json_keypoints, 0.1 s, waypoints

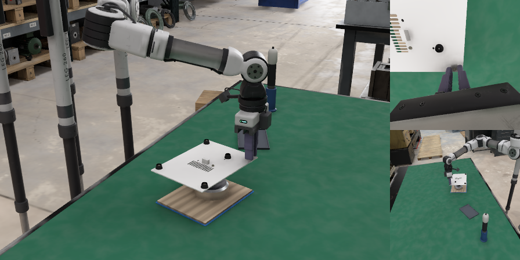R 750 -183 114, 1 0 -100, -1 100 0, 14. Base. Camera 1153 -1236 670, -43 81 -40, 88 47 -1
{"arm": {"points": [748.9, -182.7, 233.7, 750.4, -199.7, 113.8, 749.9, -165.7, 113.7]}, "base": [0.0, 0.0, 0.000]}

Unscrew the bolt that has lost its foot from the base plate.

{"arm": {"points": [748.6, -182.8, 233.3, 744.4, -199.4, 113.4, 755.2, -167.1, 113.4]}, "base": [-0.1, 0.4, -0.001]}
